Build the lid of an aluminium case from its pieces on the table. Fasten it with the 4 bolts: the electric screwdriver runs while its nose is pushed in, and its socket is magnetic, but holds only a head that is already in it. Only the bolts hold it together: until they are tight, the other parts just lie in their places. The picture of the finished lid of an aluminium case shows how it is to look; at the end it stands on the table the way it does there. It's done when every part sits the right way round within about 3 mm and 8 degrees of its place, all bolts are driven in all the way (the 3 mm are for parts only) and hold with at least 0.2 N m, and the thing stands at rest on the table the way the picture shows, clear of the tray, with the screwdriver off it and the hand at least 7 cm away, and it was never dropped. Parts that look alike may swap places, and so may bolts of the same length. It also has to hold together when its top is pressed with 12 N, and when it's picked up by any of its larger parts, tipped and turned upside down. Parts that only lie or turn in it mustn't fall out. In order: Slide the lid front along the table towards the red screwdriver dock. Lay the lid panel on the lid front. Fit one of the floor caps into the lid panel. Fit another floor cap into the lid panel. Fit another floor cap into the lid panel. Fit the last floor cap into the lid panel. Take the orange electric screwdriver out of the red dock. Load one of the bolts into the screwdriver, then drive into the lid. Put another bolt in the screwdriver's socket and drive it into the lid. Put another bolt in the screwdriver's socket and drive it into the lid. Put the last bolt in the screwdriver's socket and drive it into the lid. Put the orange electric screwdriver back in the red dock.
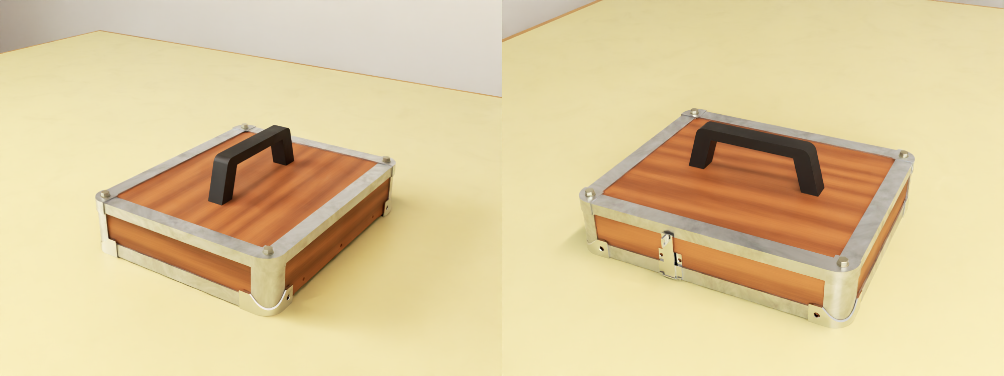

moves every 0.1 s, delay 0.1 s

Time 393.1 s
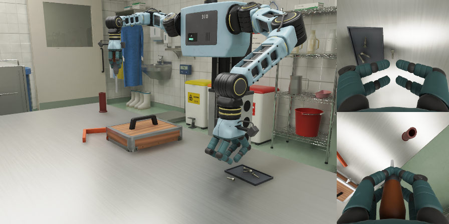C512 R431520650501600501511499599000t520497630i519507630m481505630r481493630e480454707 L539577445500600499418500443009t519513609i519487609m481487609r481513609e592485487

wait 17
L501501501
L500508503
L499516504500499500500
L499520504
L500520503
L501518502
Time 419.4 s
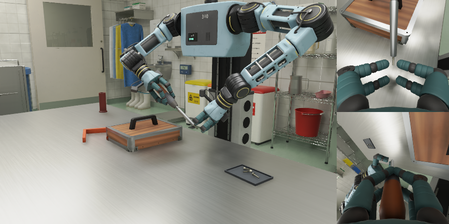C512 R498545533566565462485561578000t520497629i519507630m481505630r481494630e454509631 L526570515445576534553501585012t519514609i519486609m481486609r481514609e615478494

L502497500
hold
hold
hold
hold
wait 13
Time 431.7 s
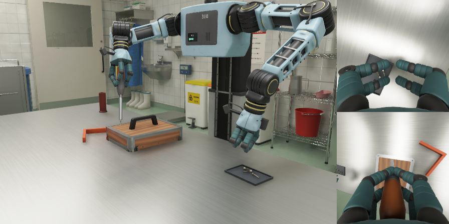C512 R448529539500596472429519567000t520497629i519507630m481505630r481494629e443483629 L555576463482598512555500584009t519513609i519487609m481487609r481513609e614476493

R468492503527490502500 L514503477495501493500
R479504503518493501500 L508501488
R490511504510496500500
R496510504
hold
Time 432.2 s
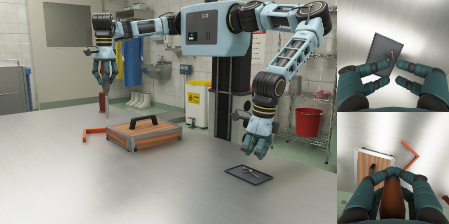C512 R437530540500600502421499561000t520497629i519507630m481504630r481494629e446478617 L560577455490599507556500583009t519513609i519487609m481487609r481513609e612477492

hold
hold
hold
hold
hold
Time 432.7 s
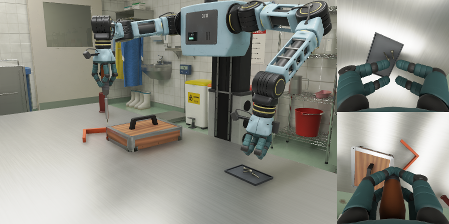C512 R437531540500600502420498560000t520497629i519507630m481504630r481494629e446478616 L560577455490599507556500583009t519513609i519487609m481487609r481513609e612477492

hold
hold
hold
hold
hold
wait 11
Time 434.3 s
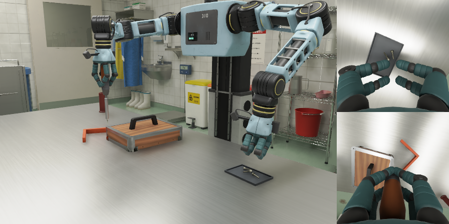C512 R437531541500600502420498560000t520497629i519507630m481504630r481494629e446478616 L560577455490599507556500583009t519513609i519487609m481487609r481513609e612477492

hold
hold
hold
hold
hold
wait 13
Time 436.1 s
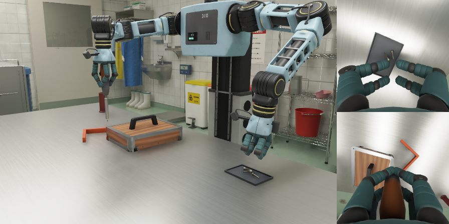C512 R437531541500600502420498560000t520497629i519507630m481504630r481494629e446478616 L560577455490599507556500583009t519513609i519487609m481487609r481513609e612477492

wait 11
R501499502
R501501502
R501504502
R501505501
R501504501
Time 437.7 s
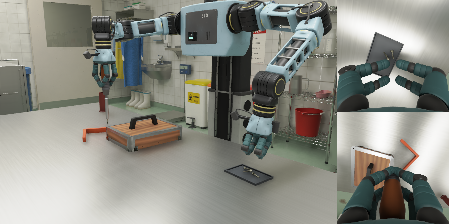C512 R437532541500600502420498561000t520497629i519507630m481504630r481494629e446479616 L560577455490599507556500583009t519513609i519487609m481487609r481513609e612477492

R501502501
R501501502
R501501503
R501501503
R501501502
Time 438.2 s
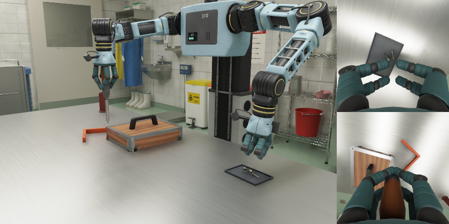C512 R437533541500600502420498561000t520497629i519507630m481504630r481494629e446479617 L560577455490599507556500583009t519513609i519487609m481487609r481513609e612477492

R500501501
R500501501
R500502501
hold
hold
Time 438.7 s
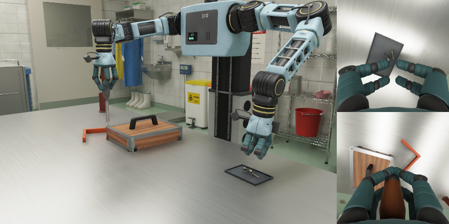C512 R437534541500600502420498560000t520497629i519507630m481504630r481494629e447480616 L560577455490599507556500583009t519513609i519487609m481487609r481513609e612477492

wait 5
R501499502
R501501502
R501503502
R500505501
R500506501
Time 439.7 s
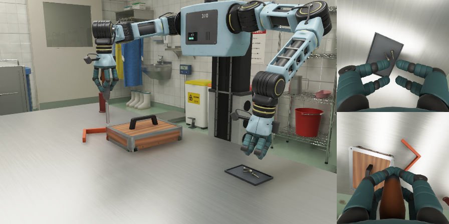C512 R437536540500600502420498561000t520497629i519507630m481504630r481494629e447480616 L560577455490599507556500583009t519513609i519487609m481487609r481513609e612477492

R500506502
R501505502
R501506502
hold
hold
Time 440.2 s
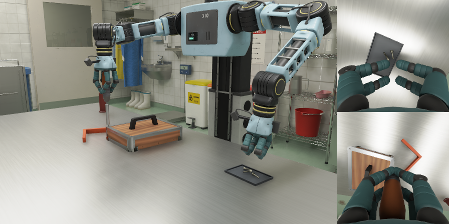C512 R437537541499600502420498560000t520497629i519507630m481504630r481494629e447481616 L560577455490599507556500583009t519513609i519487609m481487609r481513609e612477492

hold
hold
R500504502
hold
hold
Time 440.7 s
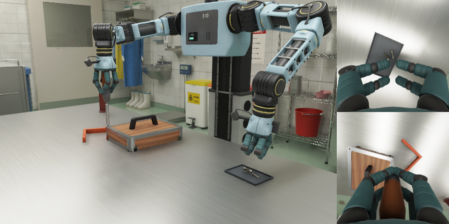C512 R437538541499600502420498560000t520497629i519507630m481504630r481494629e447481616 L560577455490599507556500583009t519513609i519487609m481487609r481513609e612477492

hold
hold
R500504501
hold
hold
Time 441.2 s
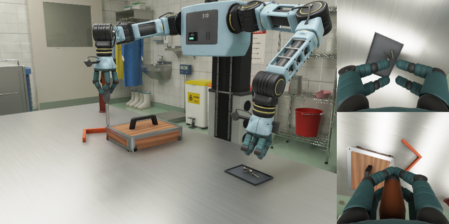C512 R437538540499600502420498560000t520497629i519507630m481504630r481494629e447481616 L560577455490599507556500583009t519513609i519487609m481487609r481513609e612477492

hold
R500504502
hold
hold
hold
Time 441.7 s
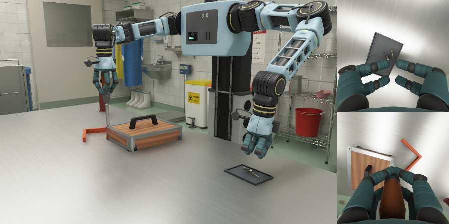C512 R437538541500600502420498560000t520497629i519507630m481504630r481494629e447481616 L560577455490599507556500583009t519513609i519487609m481487609r481513609e612477492

R501504501
hold
hold
R500504502
hold
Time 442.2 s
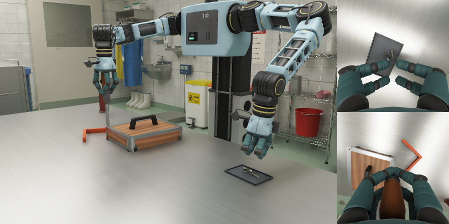C512 R437538540499600502420498560000t520497629i519507630m481504630r481494629e447481616 L560577455490599507556500583009t519513609i519487609m481487609r481513609e612477492

R500504502
hold
hold
hold
R501504502
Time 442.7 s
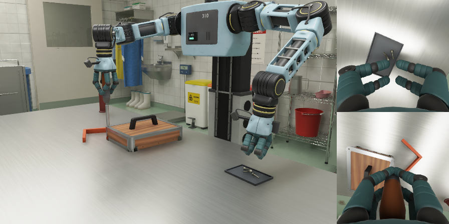C512 R437538540500600502420498560000t520497629i519507630m481504630r481494629e447482616 L560577455490599507556500583009t519513609i519487609m481487609r481513609e612477492

hold
R500505502
R500504501
hold
hold
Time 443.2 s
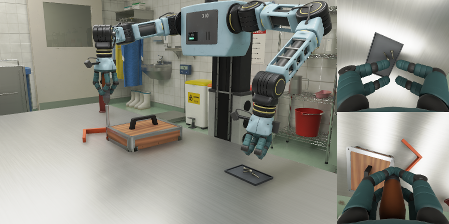C512 R437539540500600502420498560000t520497629i519507630m481504630r481494629e447482616 L560577455490599507556500583009t519513609i519487609m481487609r481513609e612477492

R500504502
hold
hold
R501504502
hold
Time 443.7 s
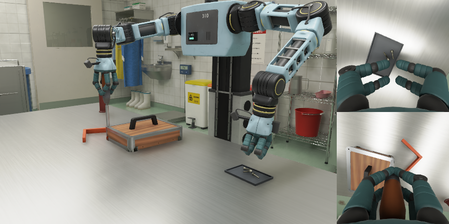C512 R437539541500600502420498560000t520497629i519507630m481504630r481494629e447482616 L560577455490599507556500583009t519513609i519487609m481487609r481513609e612477492

hold
R500504501
hold
R500505502
hold
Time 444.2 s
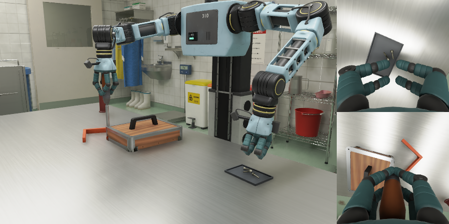C512 R437539540500600502420498560000t520497629i519507630m481504630r481494629e447482616 L560577455490599507556500583009t519513609i519487609m481487609r481513609e612477492

R501504502
hold
hold
R500504502
R500505502i500468476r500529478
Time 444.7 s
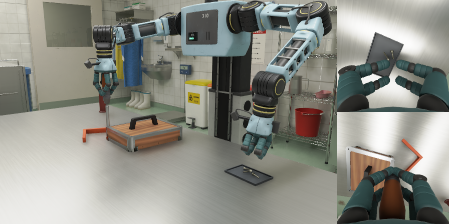C512 R437539540499600502420498560000t520496630i519505629m481506630r481496629e447482616 L560577455490599507556500583009t519513609i519487609m481487609r481513609e612477492

Rr500529478
R500504502
hold
hold
hold
hold
R500505502
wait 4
R500504502
hold
hold
hold
R501505502
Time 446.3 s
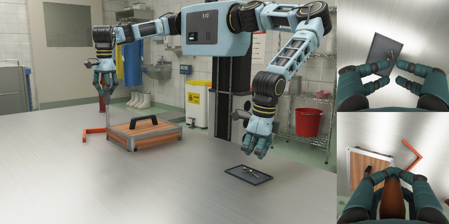C512 R437539540500600502420498560000t520497629i519506630m481505630r481495629e447482616 L560577455490599507556500583009t519513609i519487609m481487609r481513609e612477492

hold
hold
R500504502
hold
R500505502
hold
hold
hold
R500504502
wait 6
Re499491498
hold
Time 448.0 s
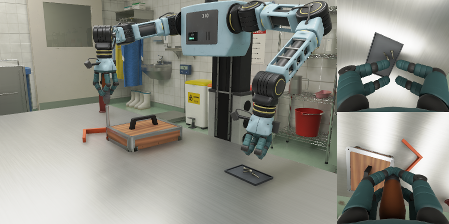C512 R437539540500600502420499560000t520497629i519506630m481505630r481495629e447481616 L560577455490599507556500583009t519513609i519487609m481487609r481513609e612477492

hold
R500503502
R500502502
R501501501
R501500501
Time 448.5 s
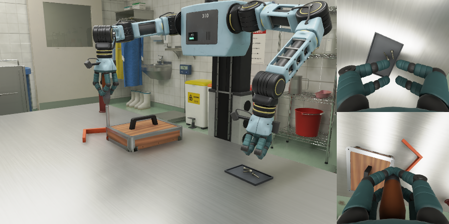C512 R437539540499600502420498560000t520497629i519506630m481505630r481495629e447479616 L560577455490599507556500583009t519513609i519487609m481487609r481513609e612477492

R501499502
R500498502
R500499502500498500500
R500499502500496500500
hold
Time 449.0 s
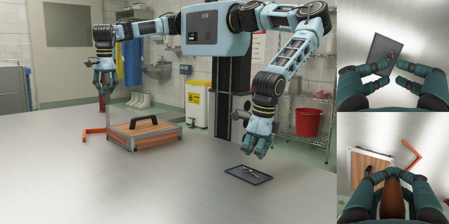C512 R437538540499600502420498560000t520497629i519506630m481505630r481495629e447479616 L560577455490599507556500583009t519513609i519487609m481487609r481513609e612477492

hold
R500499502500502500500
R500499501500504500500
R500499501500504500500
hold
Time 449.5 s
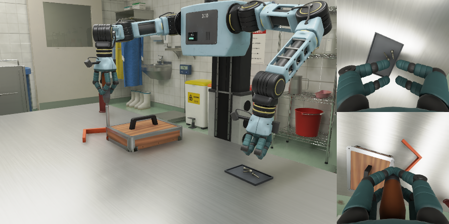C512 R437538540499600502420498560000t520497629i519506630m481505630r481495629e447479616 L560577455490599507556500583009t519513609i519487609m481487609r481513609e612477492

R500498502500499500500
R500498502500496500500
R500498502500496500500
R501497502
R501497502500501500500
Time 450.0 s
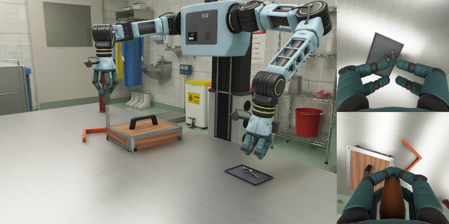C512 R437538540500600503419498558000t520497629i519506630m481505630r481495629e447479616 L560577455490599507556500583009t519513609i519487609m481487609r481513609e612477492

R501496501500504500500
hold
hold
R500498502500499500500
R500499502500496500500
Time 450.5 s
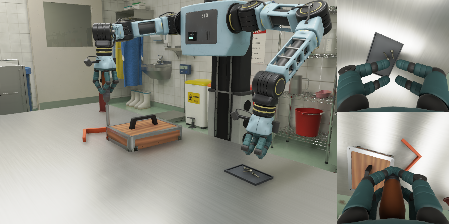C512 R437537540500600503421498561000t520497629i519506630m481505630r481495629e447478616 L560577455490599507556500583009t519513609i519487609m481487609r481513609e612477492

hold
hold
R500498502499501500500
R500498502499504500500
R500498502500504500500
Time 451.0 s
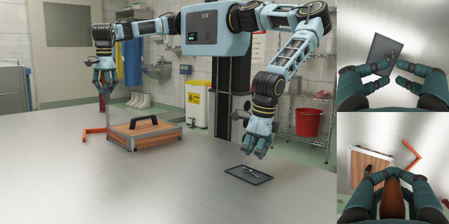C512 R437537540500600502419498559000t520497629i519506630m481505630r481495629e447478616 L560577455490599507556500583009t519513609i519487609m481487609r481513609e612477492

hold
hold
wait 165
Lt500501500i500499500
L495502505
L487506510500499500500
